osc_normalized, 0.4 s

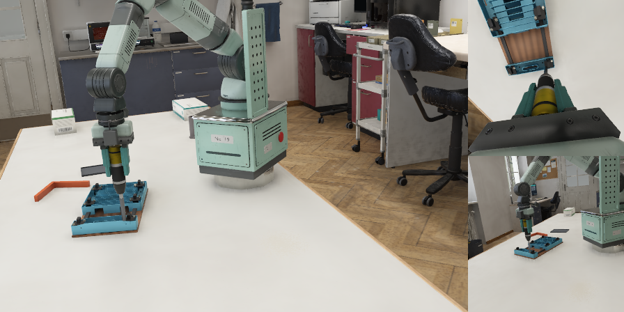R 105 470 934, 0 1 -100, -84 -54 0, 34. Camera -783 1411 1347, 48 -83 -30, -87 -48 -6

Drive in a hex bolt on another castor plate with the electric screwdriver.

[0.030, 0.014, 0.000, -0.015, 0.046, 0.001, 0.99]
